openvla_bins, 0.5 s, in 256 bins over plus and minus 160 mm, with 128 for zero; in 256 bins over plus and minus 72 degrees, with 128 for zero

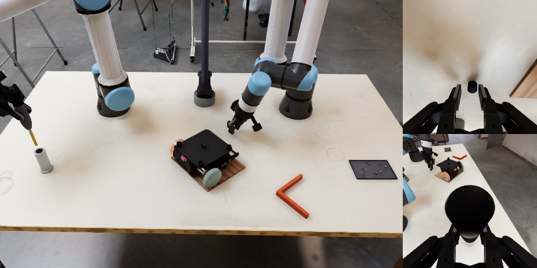R -591 -75 1111, 75 61 24, -28 63 -73, 33. L 140 -29 1415, -24 55 80, -73 44 -52, 33. Camera 937, 0 -76 -65

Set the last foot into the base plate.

128 128 128 128 128 128 69 124 129 127 128 129 129 98
